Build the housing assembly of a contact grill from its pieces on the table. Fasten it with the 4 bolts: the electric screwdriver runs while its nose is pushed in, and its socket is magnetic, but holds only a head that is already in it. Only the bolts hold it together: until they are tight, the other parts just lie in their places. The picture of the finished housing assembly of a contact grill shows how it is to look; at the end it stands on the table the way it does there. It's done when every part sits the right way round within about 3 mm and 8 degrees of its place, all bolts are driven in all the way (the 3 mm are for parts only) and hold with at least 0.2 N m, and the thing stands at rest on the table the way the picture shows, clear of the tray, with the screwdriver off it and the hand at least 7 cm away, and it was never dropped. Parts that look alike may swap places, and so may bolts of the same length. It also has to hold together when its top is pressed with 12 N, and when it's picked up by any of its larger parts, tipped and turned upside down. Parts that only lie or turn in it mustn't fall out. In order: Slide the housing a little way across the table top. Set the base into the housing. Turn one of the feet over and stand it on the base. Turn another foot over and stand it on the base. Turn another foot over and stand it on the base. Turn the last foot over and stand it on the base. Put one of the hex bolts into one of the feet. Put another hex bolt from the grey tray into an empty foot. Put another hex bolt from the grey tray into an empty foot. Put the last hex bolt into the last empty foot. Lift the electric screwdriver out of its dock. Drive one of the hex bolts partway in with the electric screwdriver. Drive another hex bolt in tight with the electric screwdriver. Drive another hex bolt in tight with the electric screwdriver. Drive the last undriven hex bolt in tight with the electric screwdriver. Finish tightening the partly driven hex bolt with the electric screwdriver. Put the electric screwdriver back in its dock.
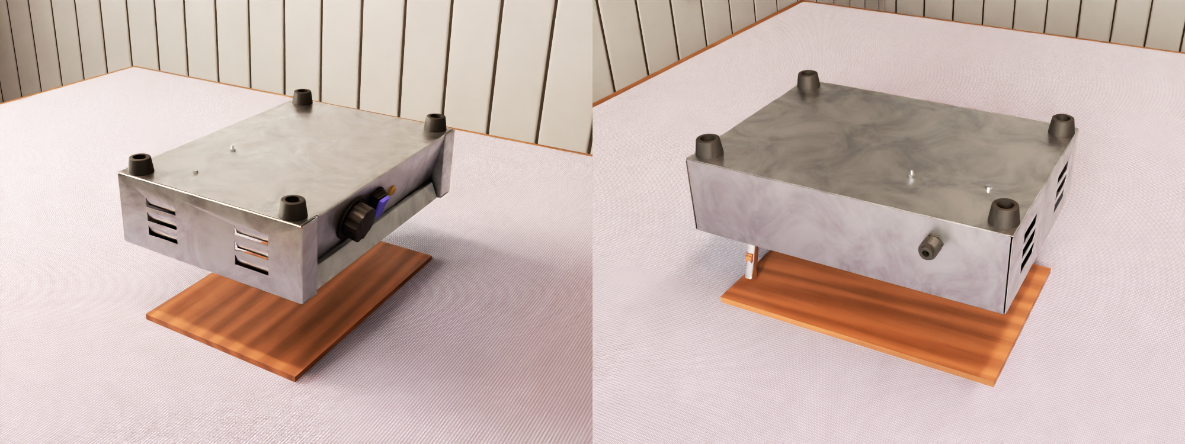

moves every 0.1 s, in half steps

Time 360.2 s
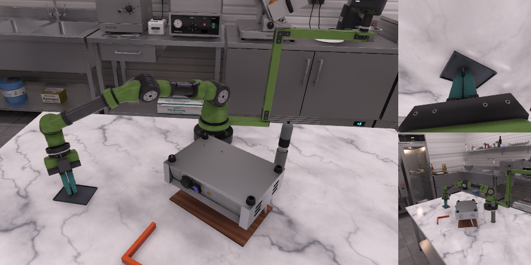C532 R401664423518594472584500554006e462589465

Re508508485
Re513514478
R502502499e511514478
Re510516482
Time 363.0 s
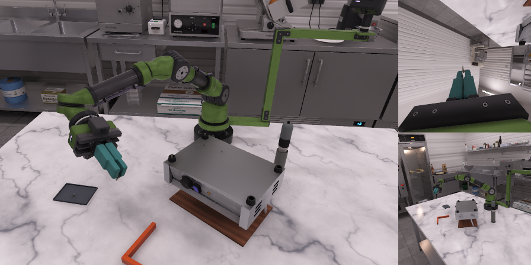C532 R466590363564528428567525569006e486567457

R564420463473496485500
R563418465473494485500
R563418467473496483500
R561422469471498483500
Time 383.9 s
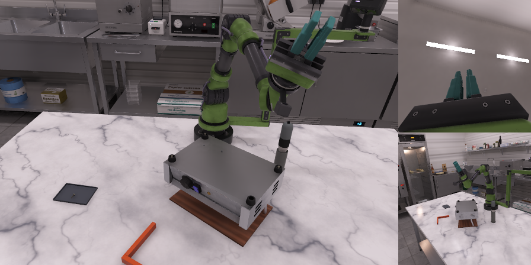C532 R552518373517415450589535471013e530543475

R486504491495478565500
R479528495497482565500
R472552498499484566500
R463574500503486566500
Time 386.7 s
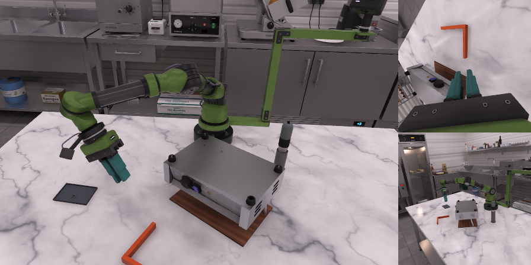C532 R451629400545587480417549526013e494574447

R409552547515502526500
R411552547515500526500e472548487
R411550547515502524500
R412550543515502524500
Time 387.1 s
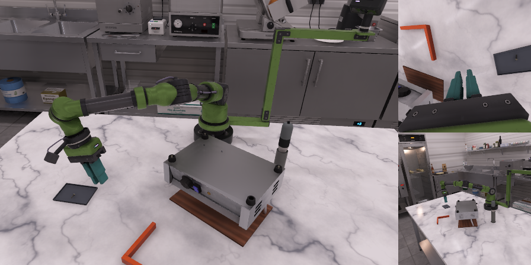C532 R431640410528596491410529531013e487585445

R414548544513502525500
R416546544513502525500
R421548541513502524500
R433552534510500519500
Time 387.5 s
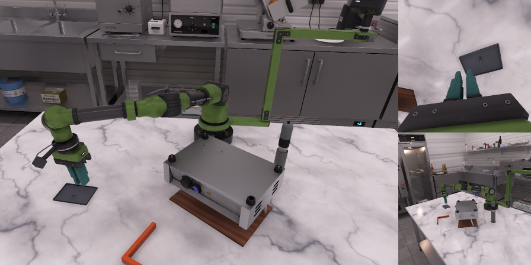C532 R412651420510600501407509534013e480595446

R449550525509500514500
R470544516506500510500
R486532507
R495516503
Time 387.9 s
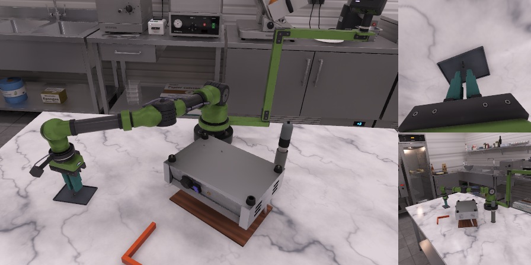C532 R405661424503600505406501534013e477602446

R498504500500502502500
hold
hold
hold
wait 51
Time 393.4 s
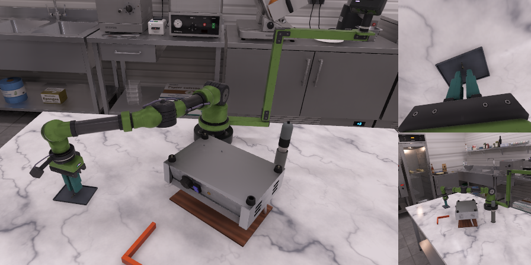C532 R404661424502600505406500535013e477602446

R500508500500496500500
R498516500500492500500
R500518498
R500514498
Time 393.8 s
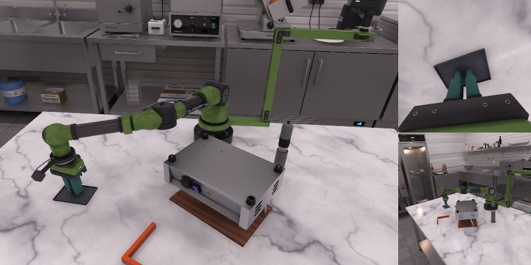C532 R404664424502600505405500532013e477604446

R500508500
R500504500
hold
hold
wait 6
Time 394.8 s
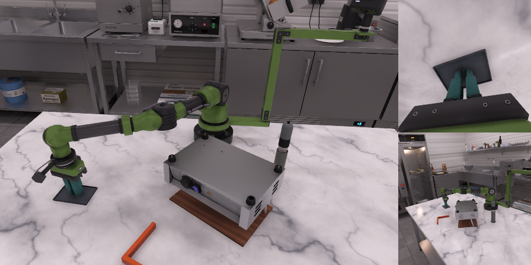C532 R404665424502600505405500532013e477604446

R500500500500498500487
hold
hold
hold
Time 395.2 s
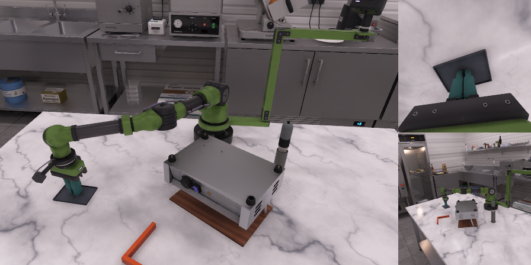C532 R404665424502600505405500531006e477604446

hold
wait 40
R502488499500502500500
R505470497499502498500
R524460483498508491500
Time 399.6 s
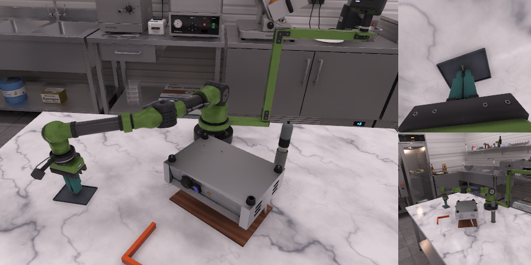C532 R406661423503600504405502533006e477602446

R551460465496520481500
R573466451494528474500
R582472447493532470500
R585474444496532466500
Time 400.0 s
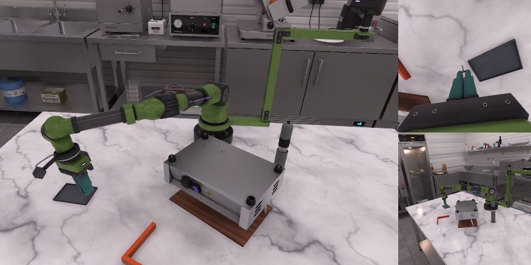C532 R422654412524597497417522551006e479595446

R584470446499530467500
R586468448501528467500
R588468448501526467500e513484497
R587468450503524468500
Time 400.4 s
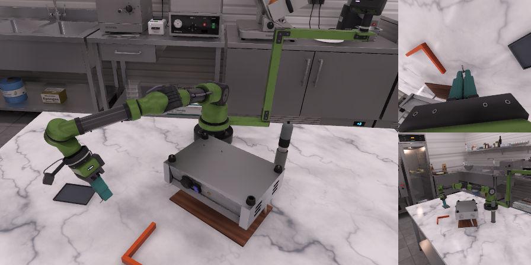C532 R441647400545589491437539567006e481590446

R591470451507522469500
R593470454509520469500
R590468459510518467500
R589466461512516468500
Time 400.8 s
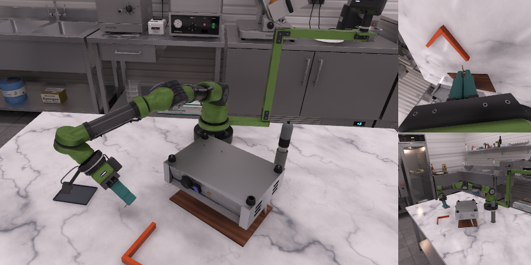C532 R461640391564576488459546578006e485586446

R590468459514514468500
R591466460515512469500
R591464463517510471500
R592462468517508471500
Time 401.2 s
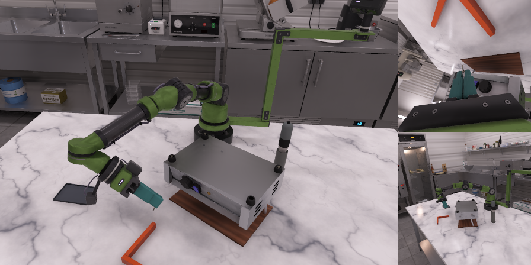C532 R482632382578561491476544587006e487584445

R593458472519506470500
R592458476521504470500
R591460478523502472500
R594462483525500473500
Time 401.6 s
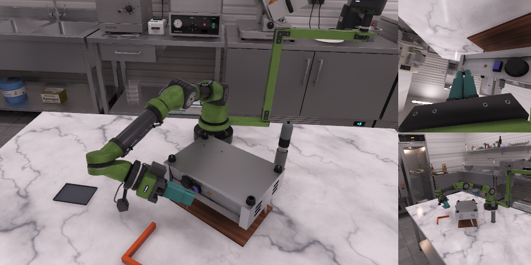C532 R503623377590544498487532594006e491584444

R595464489527498473500
R594464495529494474500
R595462499529490474500
R589466504528488476500
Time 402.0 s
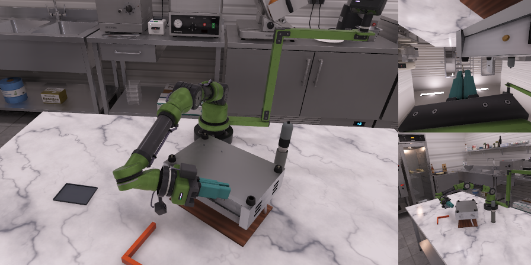C532 R524614376597524510486514598006e495584442

R586474508529486480500
R568488508524488485500
R544506506515494489500
R522514503508498494500
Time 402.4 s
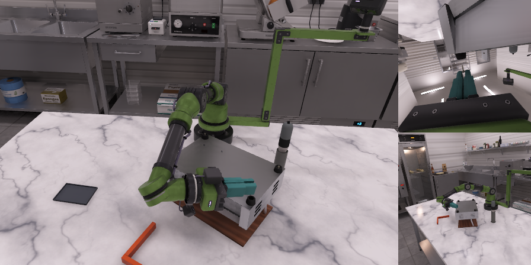C532 R537613378597511520480500598006e499586439

hold
R500500500
hold
hold
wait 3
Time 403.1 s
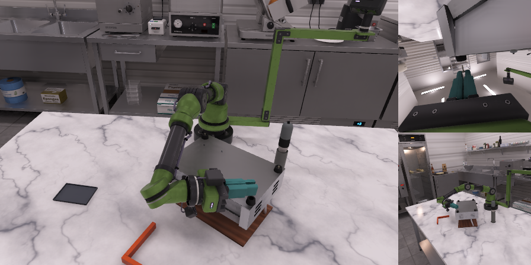C532 R537614378597511520480500598006e499587439

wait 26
R500506500502500500500
R500516500504500501500
R500520500
R500516500502500500500
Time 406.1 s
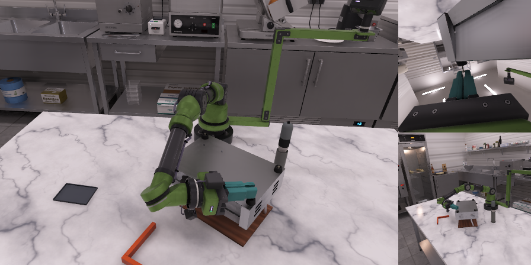C532 R537616378597511520480498598006e499588439

R500512500
R500508500
R500506500
R500506500
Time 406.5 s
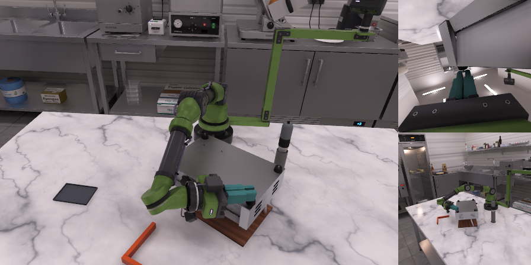C532 R537618378597511520480498598006e499589438

hold
hold
hold
hold
hold
hold
hold
hold
hold
hold
hold
R498504500
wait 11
R500502500
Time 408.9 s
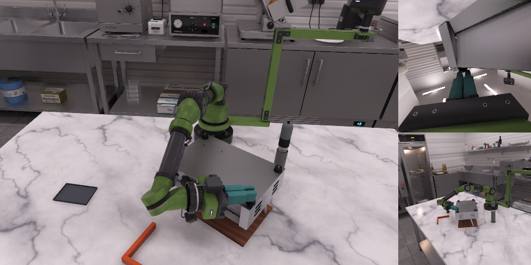C532 R537619378597510520480498598006e499590438

R500498500
R500498502500500500500
hold
R500502500e507502497
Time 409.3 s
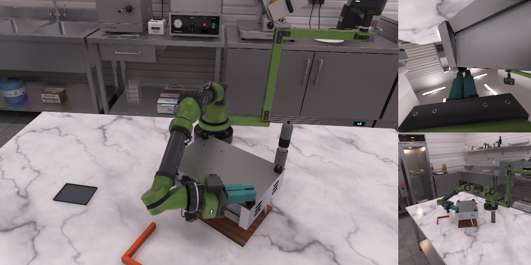C532 R537618378597511520480498598006e499589438

R500504500
hold
hold
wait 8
R500500500500500500515
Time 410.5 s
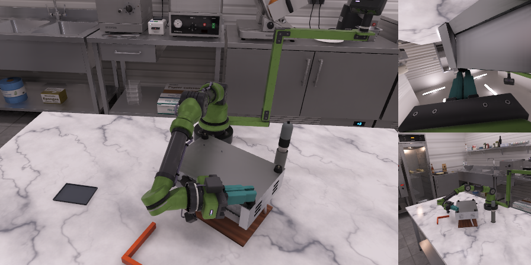C532 R537619378597511520480498598006e500589438

R500500500500500500506
hold
hold
hold
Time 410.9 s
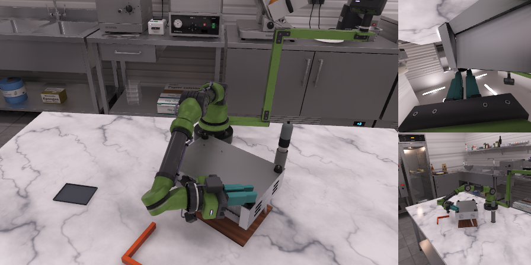C532 R537619378597511520480498598012e500589438

hold
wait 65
R500490500
R500472500
R501456506489496504500
